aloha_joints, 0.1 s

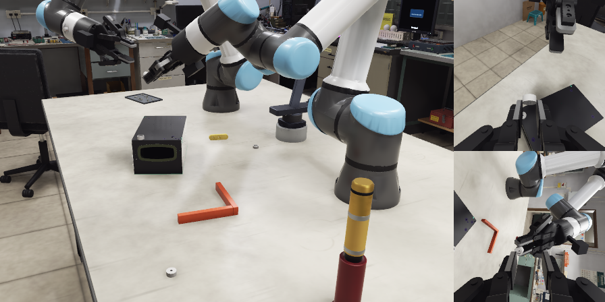R joints 9 25 78 46 30 -61, 515 -1 310, -55 79 -27, -15 23 96, 32. L joints 3 -11 139 170 51 -30, 474 113 267, 49 -66 -58, -77 -64 8, 17. Camera 755 1112 471, -40 -84 -36, -91 42 1
[0.051, -0.186, 2.421, 2.966, 0.890, -0.519, 0.20, 0.154, 0.437, 1.367, 0.810, 0.521, -1.061, 0.37]

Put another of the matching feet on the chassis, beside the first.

[0.080, -0.146, 2.460, 3.200, 0.826, -0.476, 0.00, 0.175, 0.438, 1.378, 0.813, 0.504, -1.061, 0.37]
